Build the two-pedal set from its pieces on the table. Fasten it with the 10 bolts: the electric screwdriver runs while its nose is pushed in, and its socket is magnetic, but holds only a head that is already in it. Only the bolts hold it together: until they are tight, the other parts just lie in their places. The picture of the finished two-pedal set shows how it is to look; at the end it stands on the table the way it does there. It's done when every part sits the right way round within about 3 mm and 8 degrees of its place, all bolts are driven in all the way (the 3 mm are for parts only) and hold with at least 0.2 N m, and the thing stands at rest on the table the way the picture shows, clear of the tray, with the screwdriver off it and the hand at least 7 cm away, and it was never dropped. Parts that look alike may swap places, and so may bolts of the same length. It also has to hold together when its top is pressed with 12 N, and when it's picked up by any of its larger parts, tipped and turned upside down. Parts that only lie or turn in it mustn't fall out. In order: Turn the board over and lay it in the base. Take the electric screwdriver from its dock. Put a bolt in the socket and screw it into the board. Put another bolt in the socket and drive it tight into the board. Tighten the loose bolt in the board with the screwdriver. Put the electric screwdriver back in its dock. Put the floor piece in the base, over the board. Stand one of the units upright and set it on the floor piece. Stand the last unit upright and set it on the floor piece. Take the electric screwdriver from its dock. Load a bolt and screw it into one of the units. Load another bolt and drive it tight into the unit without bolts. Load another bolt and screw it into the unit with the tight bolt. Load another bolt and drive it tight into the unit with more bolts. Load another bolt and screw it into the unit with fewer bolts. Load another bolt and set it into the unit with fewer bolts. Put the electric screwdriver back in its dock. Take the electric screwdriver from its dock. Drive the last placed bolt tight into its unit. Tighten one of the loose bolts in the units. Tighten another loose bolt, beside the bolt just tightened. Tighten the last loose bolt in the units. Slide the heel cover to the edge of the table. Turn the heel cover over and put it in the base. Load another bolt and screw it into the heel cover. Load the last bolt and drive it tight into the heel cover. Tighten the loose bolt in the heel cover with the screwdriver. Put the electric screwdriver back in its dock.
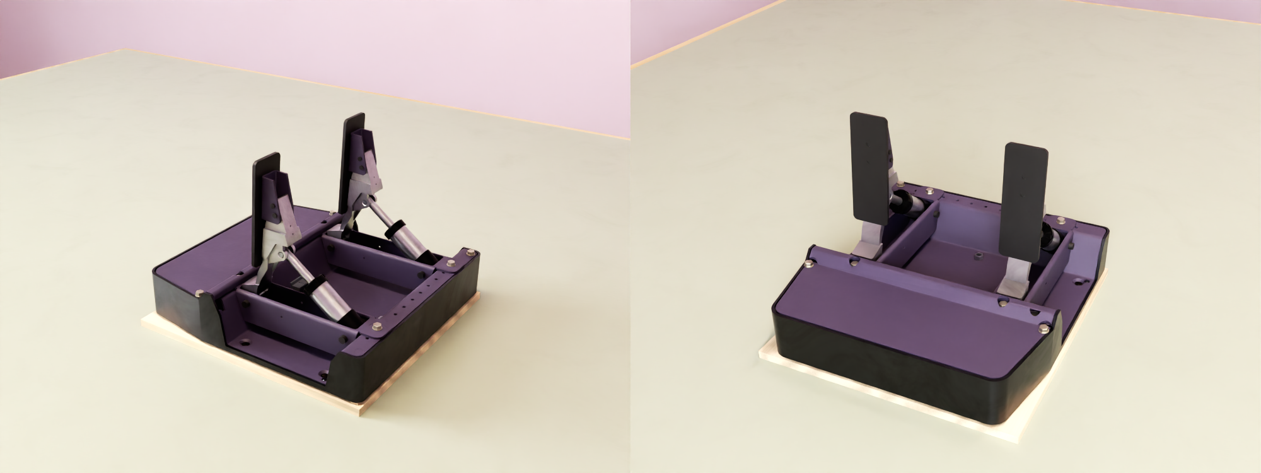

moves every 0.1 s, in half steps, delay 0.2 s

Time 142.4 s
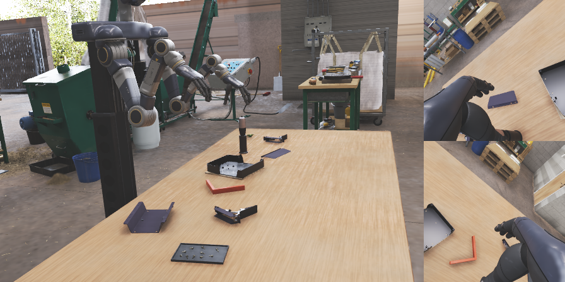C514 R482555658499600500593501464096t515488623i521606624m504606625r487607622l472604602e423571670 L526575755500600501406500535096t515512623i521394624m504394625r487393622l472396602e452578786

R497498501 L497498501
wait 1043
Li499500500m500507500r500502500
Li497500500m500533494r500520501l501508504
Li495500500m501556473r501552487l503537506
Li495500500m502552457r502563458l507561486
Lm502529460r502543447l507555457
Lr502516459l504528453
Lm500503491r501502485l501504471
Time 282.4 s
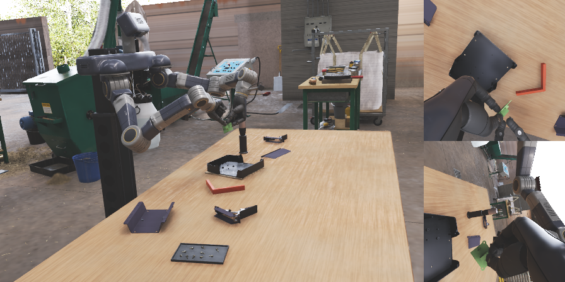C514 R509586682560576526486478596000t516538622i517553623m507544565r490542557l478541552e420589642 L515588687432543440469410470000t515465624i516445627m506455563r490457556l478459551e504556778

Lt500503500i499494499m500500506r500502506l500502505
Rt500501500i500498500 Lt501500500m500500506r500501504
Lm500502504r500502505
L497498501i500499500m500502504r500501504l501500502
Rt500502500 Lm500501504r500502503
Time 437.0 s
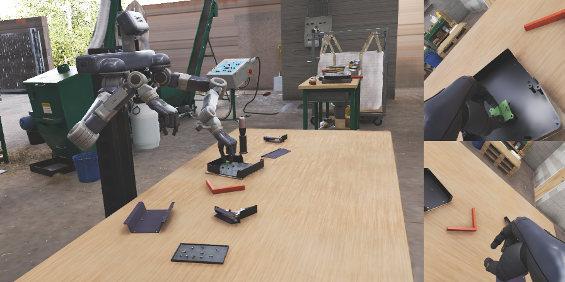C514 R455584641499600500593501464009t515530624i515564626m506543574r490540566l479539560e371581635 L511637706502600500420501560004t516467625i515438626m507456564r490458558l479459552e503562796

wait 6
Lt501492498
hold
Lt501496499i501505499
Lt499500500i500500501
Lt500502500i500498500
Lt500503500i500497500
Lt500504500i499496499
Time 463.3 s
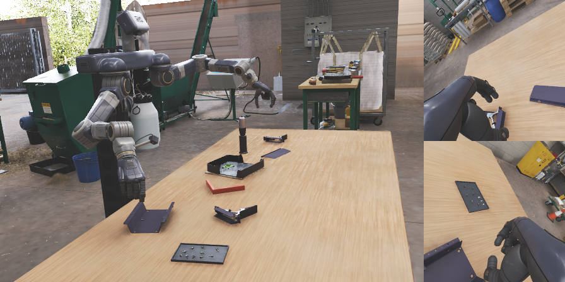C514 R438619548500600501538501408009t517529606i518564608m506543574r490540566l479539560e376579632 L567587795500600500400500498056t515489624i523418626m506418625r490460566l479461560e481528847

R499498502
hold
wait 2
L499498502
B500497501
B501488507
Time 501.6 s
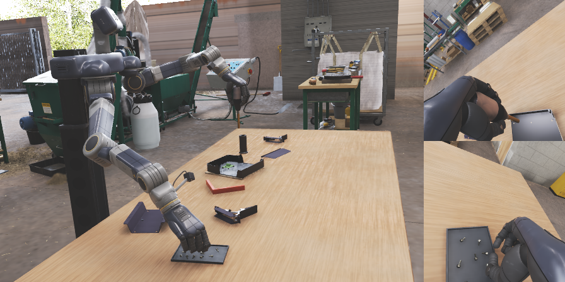C514 R484640504514598513566501425002t517534606i518559608m507543574r491540566l479539560e405581573 L525566689500600501404500527027t515475624i524434625m506433625r490457556l478458551e470524769

R503518510
R500516506
R499512504
R499508502
R499506502
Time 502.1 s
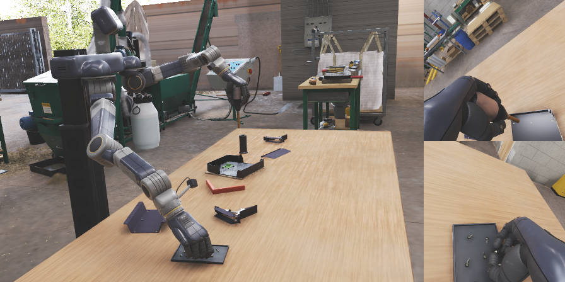C514 R486646506513598513566501425002t517534606i518559608m507543574r491540566l479539560e408582574 L525566689500600501404500527027t515475624i524434625m506433625r490457556l478458551e470524769

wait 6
Rt500500501
Ri500499500
Rt500501500 Lm500509497
Rt500503499i500497499m500500499r499500499l500500499
Rt501504498i501496498m500500497r500500497l501500497
R499500504
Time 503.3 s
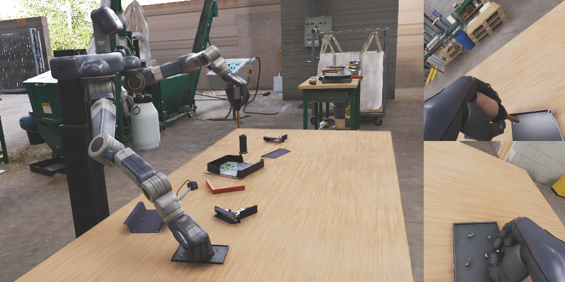C514 R486648506514598513566501425000t517536606i518558607m507543574r490540566l479539559e409582574 L525566689500600501404500527027t515475624i524434625m506433625r490457556l478458551e470524769

Rt500503499i500497499m500500497r500500497
Ri500498500m500500497r500500497l500500497
Rm500500497
Rt500502500i500498500m500500497r500500497
Rm500500497r500500497l500501498
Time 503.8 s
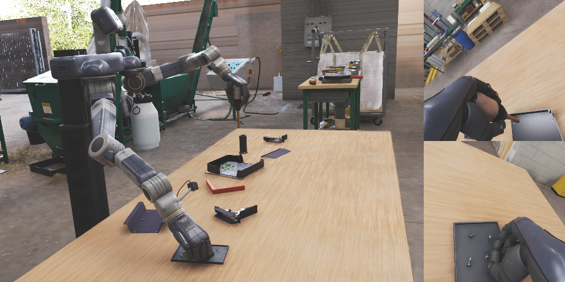C514 R486648506513598513566501425000t518540604i519554606m507543569r490540561l479539555e409582575 L525566689500600501404500527027t515475624i524434625m506433625r490457556l478458551e470524769

Rt500502500i500498500m500500497
Rt500503499i500497499m500500497r500501498l500501498
Rm500501498
Rm500501498l500501499
Rr499501499l500501499
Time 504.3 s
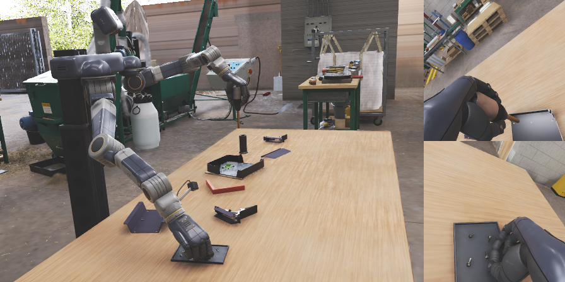C514 R486648506513598513566501425000t518540605i519553607m507543565r491540558l479540552e409582575 L525566689500600501404500527027t515475624i524434625m506433625r490457556l478458551e470524769

Rm500501499
Rr499501499l500501499
Rr500502499
R497496503t500502499i500498499
R497494503t500502500m500500501r500501501l501499501
R499492502t500501500m500499502
R499490502i500498500m500499503r500499502l501499502
R499486504r500499502
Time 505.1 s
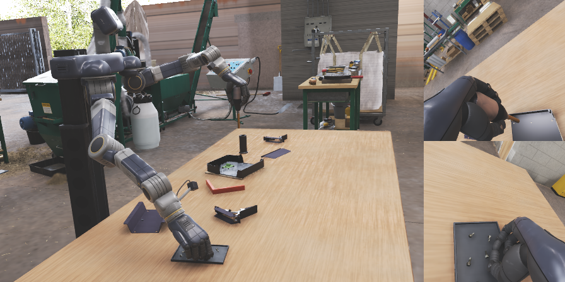C514 R486648506513598513566501425000t518540605i519553607m507545563r490543556l478542551e408582575 L525566689500600501404500527027t515475624i524434625m506433625r490457556l478458551e470524769

R497484503m500500502l500500502
R497482501t500502499 Lt502482495
R499482502r500500501
R499486502m500500501
hold
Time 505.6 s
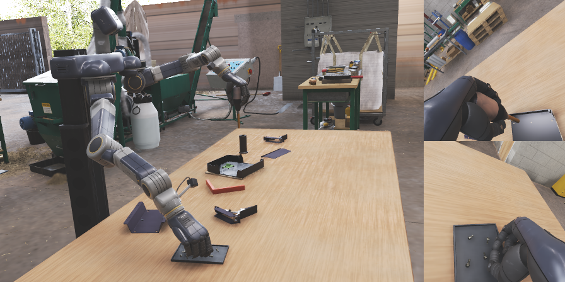C514 R486645506513598513566501425000t518540606i519553607m507544566r490542559l478541554e407582574 L525566689500600501404500527027t515475624i524434625m506433625r490457556l478458551e470524769

hold
R499498504m500500501 Lt501482495
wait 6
Rl500499501
hold
hold
R497494501
R497484501 L496498499
R498474506497498501500 L494498494
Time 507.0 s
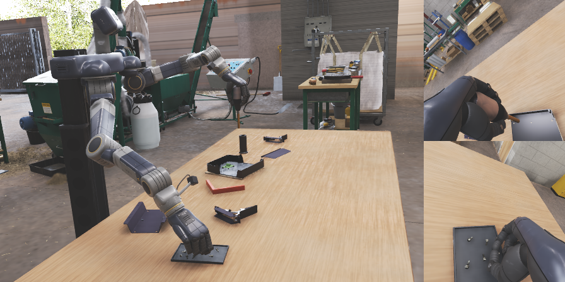C514 R487644506513598513566501425000t517540606i519553608m507544568r490542560l478540555e407582574 L525566689500600501404500527027t515475624i524434625m506433625r490457556l478458551e470524769

R503470528489492507500e473506497 L491500489
R506470557480482514500 L490500486
R513474585474474521500 L490500486e505494487
R516478601468470525500 L492498487
R518482608464468526500 L492500487
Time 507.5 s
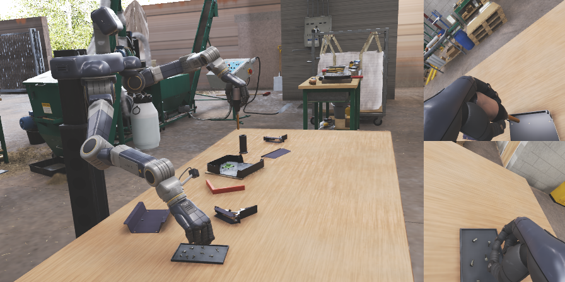C514 R487637514505600503573498432000t517540606i519553608m507544568r490542560l478540555e399585575 L524567686500600501404500527027t515475624i524434625m506433625r490457556l478458551e471523767

R516484607464466526500e487518513 L493500485
R515484605465464522500 L491500484
R513484604464464517500 L491498484
R511484608465462515500e494514511 L489498482
R510482607466462514500 L489500482
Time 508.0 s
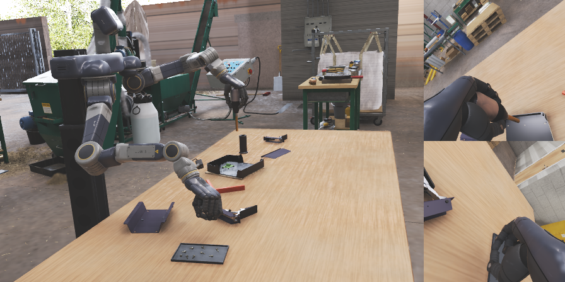C514 R491633541489594468591497459000t517540606i519553608m507544568r490542560l478540555e394591579 L522568681500600501404500527027t515475624i524434625m506433625r490457556l478458551e472523763

R510484605466462512500 L489500482
R511488603466460512500e504504506 L489500482
R507484602467460510500 L491500484
R505482603468460508500 L491500484498500499500
R505482603472460503500e511500499 L489500483
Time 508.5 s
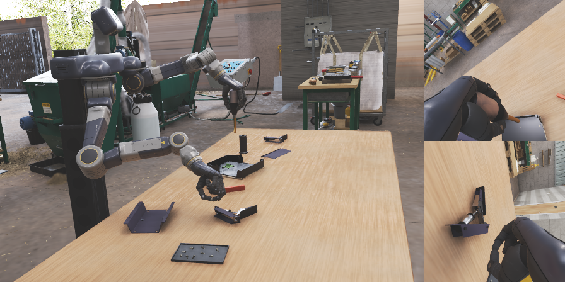C514 R494628565496579439600499492000t517540606i519553608m507544568r490542560l478540555e394593581 L520568676500600501404500527027t515475624i524434625m506433625r490457556l478458551e473523759

R508482600473460499500t501502500 L489502483e503496484
R508484600474460495500 L489500482
R505486601475458492500 L489500482
R506484599478458490500 L491500484
R507484596478458490500t500502499i501497499 L491500482
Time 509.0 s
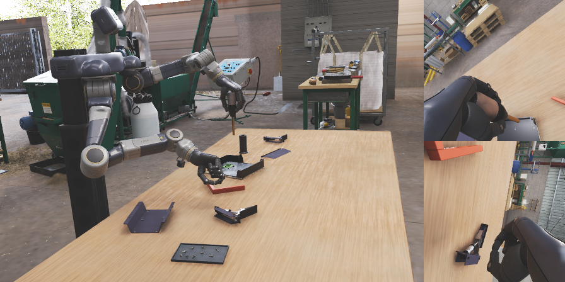C514 R497623595525557422594503533000t518540606i519553608m507544568r490542560l478540555e395593582 L518569670500600500404500527027t515475624i524434625m506433625r490457556l478458551e475523755

R507486596478458490500e523490489 L489500482
R505488595481458489500 L488502481
R505486595482458485500i500498498 L489500482
R505484595485458482500 L489500482
R507484596488460481500 L489500482
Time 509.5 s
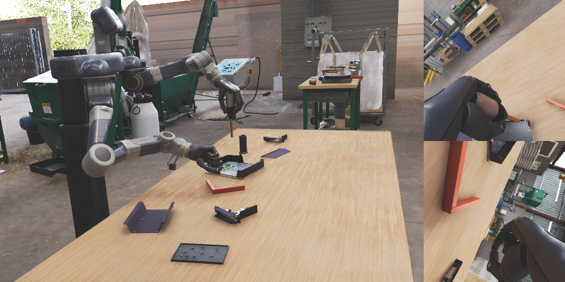C514 R500619619557539428577504563000t518540606i520553608m507544568r490542560l478540555e399592581 L516571665500600500404500527027t515475624i524434625m506433625r490457556l478458551e476524751

R510482594490460480500 L491500482e502498482
R512484595491460476500 L493500485
R512484589491462476500 L492500487
R516480563494472485500 L490500486
R522476533498486493500 L491498484
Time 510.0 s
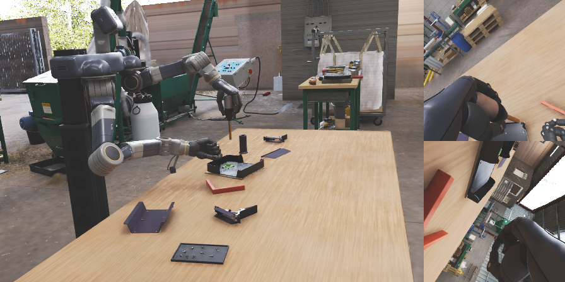C514 R504614646586518452549501587000t518540606i519553607m507544568r490542560l478540555e405592582 L514571660500600500404500527027t515475624i524434625m506433625r490457556l478458551e476524746

R521476512499494496500 L494500487
R516480503 L494500492m500509496
L495498496
hold
R497498501
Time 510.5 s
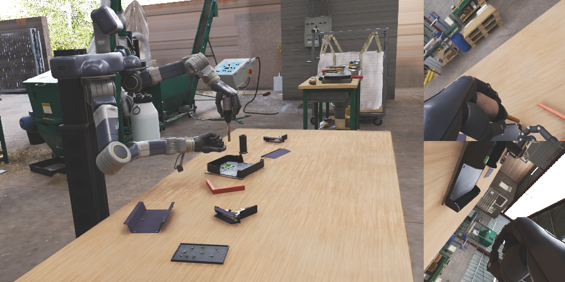C514 R510608655593510464536500593000t518540606i519553607m507544568r490542560l478540555e411592584 L513572656500600500404500527027t515475624i524434625m506433625r490457556l478458551e477524742

hold
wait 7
Ri500498499
hold
hold
hold
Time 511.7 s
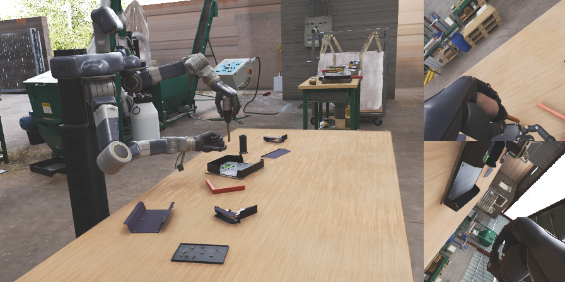C514 R510608655593510464536500593000t518540606i519553607m507544568r490542560l478540555e412592584 L513572656500600500404500527027t515475624i524434625m506433625r490457556l478458551e477524742

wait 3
Lt500482495
hold
hold
Lt501482495
Li498509498
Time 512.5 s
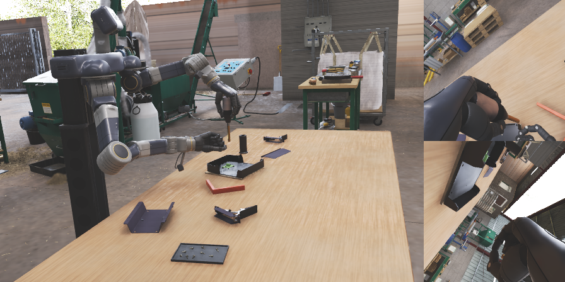C514 R510608655593510464536500593000t518540606i519553608m507544568r490542560l478540555e412592584 L513572656500600500404500527027t515475624i524434626m506433625r490457556l478458551e477524742

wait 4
L493498502
L485502501498496499500
L477506500498490499500e498494495
Rt500503498 L473506499500490500500
L475504498500492500500
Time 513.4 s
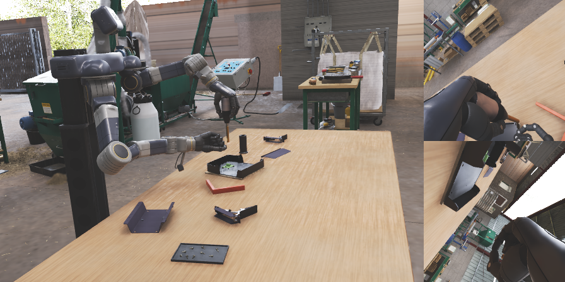C514 R510608655593510464536500593000t518540606i519553608m507544568r490542560l478540555e412592584 L510574656500600499403500524027t515475624i524434626m506433625r490457556l478458551e476524742

hold
R497498501
hold
Lt502482495
hold
Lm500509497
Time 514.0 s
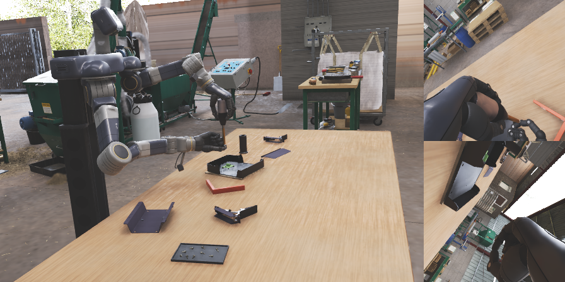C514 R510608655593510464536500593000t518541606i519553608m507544568r490542560l478540555e412592583 L507575655500600499402500521027t515475624i524434626m506433625r490457556l478458551e476524741

hold
hold
hold
hold
Lt501482495
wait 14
L497500501
L497504501
L499504502
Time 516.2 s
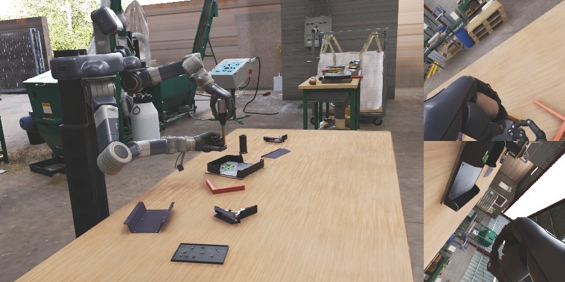C514 R510608655593510464536500593000t518541606i519553608m507544568r490542560l478540555e412592583 L507575655500600499402500521027t515475624i524434626m506433625r490457556l478458551e476524741

L499502502
L499500502
hold
L497498501
L497500501
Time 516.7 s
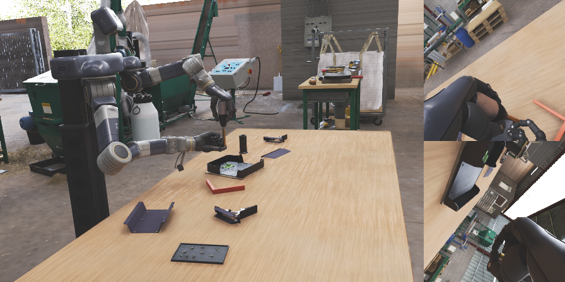C514 R510608655593510464536500593000t518541606i519553608m507544568r490542560l478540555e412592583 L508576655500600499402500521027t515475624i524434626m506433625r490457556l478458551e477524741

hold
L497498501500498500500
L497498503500490500500
L499498504500484500500
L499498504500482500500
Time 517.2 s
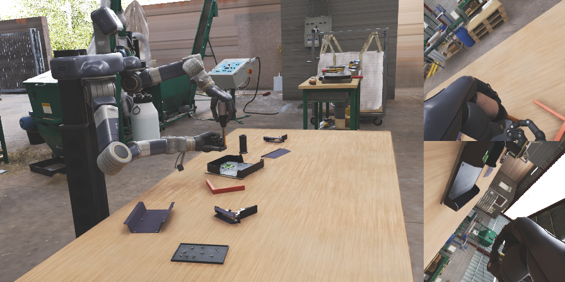C514 R510608655593510464536500593000t518541606i519553608m507544568r490542560l478540555e412592583 L508577655500600499402500517027t515475624i524434626m506433625r490457556l478458551e477525740

L497496503500488500500
L495498502500508500500
L496498501500526500500e500500523
L495498502500534500500
L495496502500536500500
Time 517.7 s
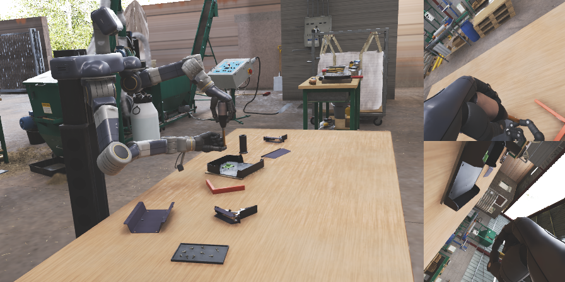C514 R510608655593510464536500593000t518541606i519553608m507544568r490542560l478540555e412592583 L507577655500600499401500515027t515475624i524434626m506433625r490457556l478458551e477525739

L495498502500532500500
L497498501500520500500
L497498501500498500500
L499498504500478500500i499509497e500490483
L499498502498466499500
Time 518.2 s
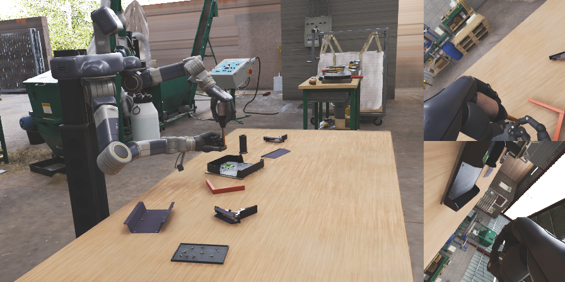C514 R510608655593510464536500593000t518541606i519553608m507544568r490542560l478540555e412592583 L507577655500600500407500537027t515475624i524434626m506433625r490457556l478458551e477527745

L499498502500462500500
L499498502500462500500
L499498502500466500500
L499498502500474500500e496494473
L497498501
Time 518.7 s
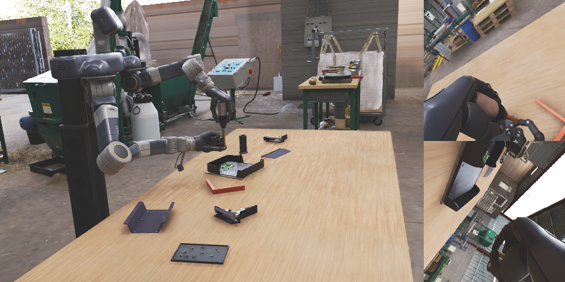C514 R510608655593510464536500593000t518540606i519553608m507544568r490542560l478540555e412592584 L508577655500600499400500508027t515475624i524434625m506433625r490457556l478458551e477525738

L496496501500510500500
L494498500500528500500
L496498501500538500500
L496498501500538500500e503506535
R499498502 L497498503500530500500
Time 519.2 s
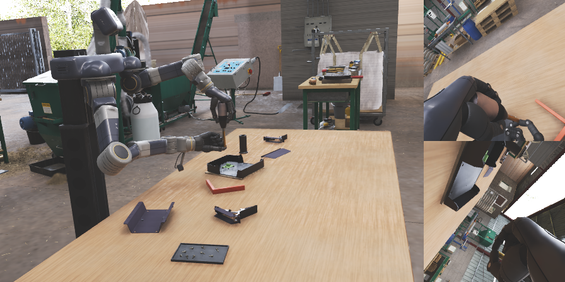C514 R510608655593510464536500593000t518540606i519553608m507544568r490542560l478540555e412592583 L507578655500600500401500513027t515475624i524434625m506433625r490457556l478458551e477525738

L497498503500518500500
L499500504499498502500
L499498502499482502500
L497498501500478500500
L497496501500482500500
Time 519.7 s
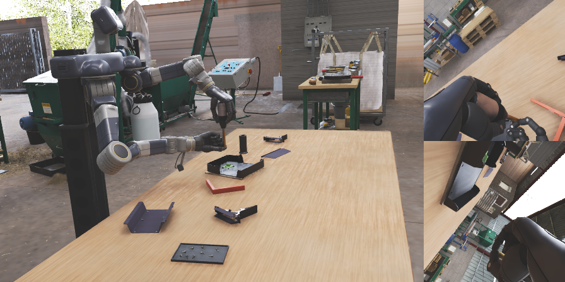C514 R510608655593510464536500593000t518540606i519553608m507544568r490542560l478540555e411592584 L507578655500600500404500527027t515475624i524434625m507433625r490457556l478458551e477526743

L497494501500490500500
L497490503
L497486503
L499484502e496490499
L500484500
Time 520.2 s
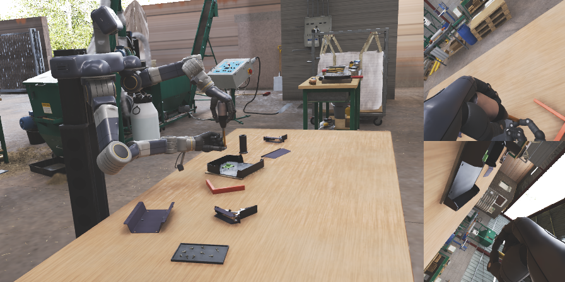C514 R510607655593510464536500593000t517540606i519553608m507544568r490542560l478540555e412592584 L507577655500600500401500517027t515475624i524434625m507433625r490457556l478458551e477525740

Rt500501500 L502484501
Rr500500501l501500500 L508482503
L497498503t502482495
L491504501
hold
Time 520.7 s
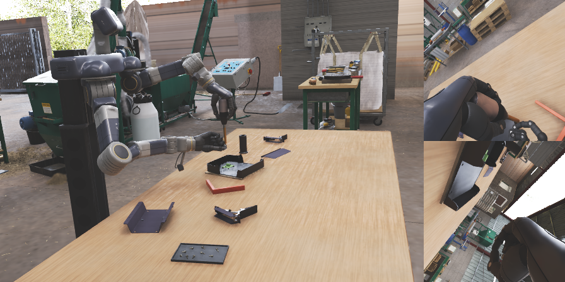C514 R510607655593510464536500593000t518541606i519552607m507544568r490542561l479540555e412592583 L508574655500600500401500517027t515476624i524434625m507433625r490457556l478458551e476523740

hold
hold
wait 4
L509490503
L526480505
L526478505
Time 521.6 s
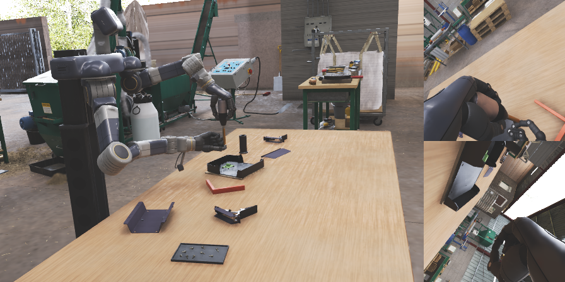C514 R510608655593510464536500593000t518541606i519552607m507544568r490542561l479540555e412592583 L509574655500600500401500517027t516476624i524434625m506433625r490457556l478458551e476524740

hold
Lm499509496
hold
hold
Lm500509497
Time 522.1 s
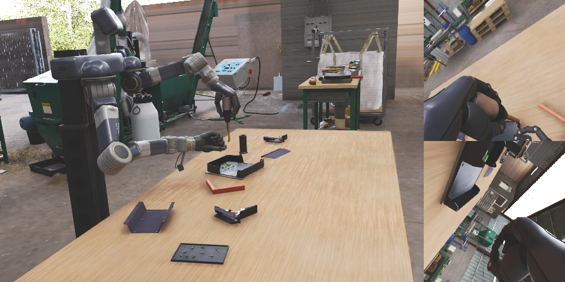C514 R510608655593510464536500593000t518541606i519552607m507544568r490542561l479540555e412592583 L512572656500600500401500517027t516476624i524434625m506433625r490457556l478458551e476523740

hold
Lt501481495
hold
hold
hold
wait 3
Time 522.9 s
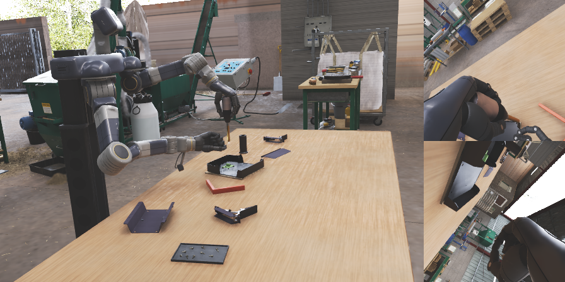C514 R510608655593510464536500593000t518541606i519552607m507544568r490542561l479540555e412592583 L512572656500600500401500517027t516476624i524434625m506433625r490457556l478458551e476523740

hold
Lt500482495i499508498
hold
hold
hold
hold
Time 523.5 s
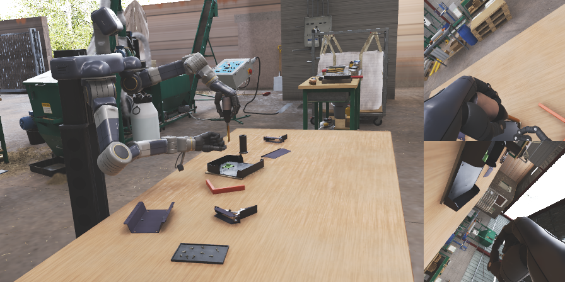C514 R510608655593510464536500593000t518541606i519552607m507544568r490542561l479540555e412592583 L512572656500600500401500517027t515476624i525434625m506433625r490457556l478458551e476523740

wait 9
Lt501481495
hold
hold
hold
hold
hold
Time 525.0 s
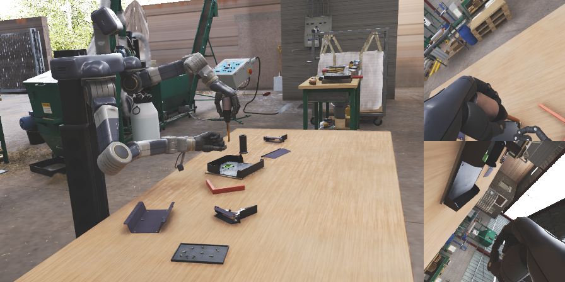C514 R510608655593510464536500593000t518541606i519552607m507544568r490542561l479540555e412592583 L512572656500600500401500517027t515475624i525434625m506433625r490457556l478458551e476523740

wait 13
Lt502481495
Li498509498
hold
hold
hold
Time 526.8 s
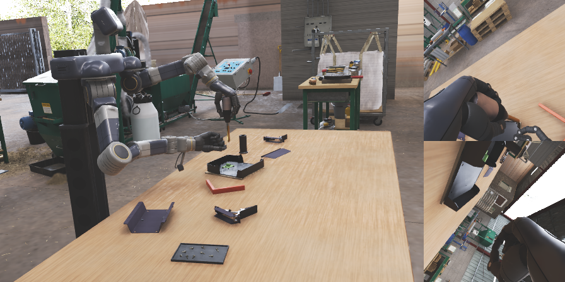C514 R510608655593510464536500593000t518541606i519552607m507544568r490542561l479540555e412592583 L512572656500600500401500517027t516476624i524434626m506433625r490457556l478458551e476523740

hold
Lt501481495
hold
hold
hold
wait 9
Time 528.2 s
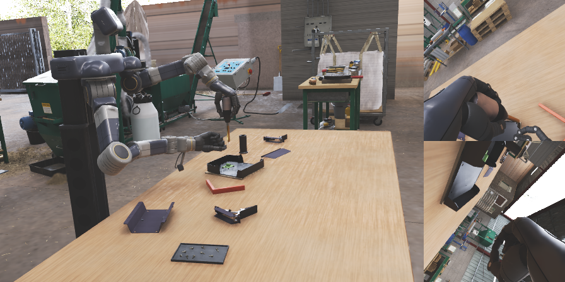C514 R510608655593510464536500593000t518541606i519552607m507544568r490542561l479540555e412592583 L512572656500600500401500517027t516476624i524434626m506433625r490457556l478458551e476523740

hold
L499496515
L503492535
L506496557500502500500e496496556
L506504574500506500500
L508516587500506500500t500481495
L508526594499506502500e483516592
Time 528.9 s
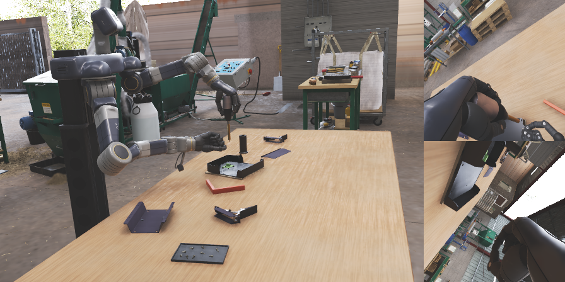C514 R510608655593510464536500593000t518541606i519552607m507544568r490542561l479540555e412592583 L513572664500600500402500518027t516476624i524434626m506433625r490457556l478458551e476523746

L508536594499506502500
L507542589500506500500e473526584
L507546585t501481495
L506548580500504500500e468530569
L505552572500504500500
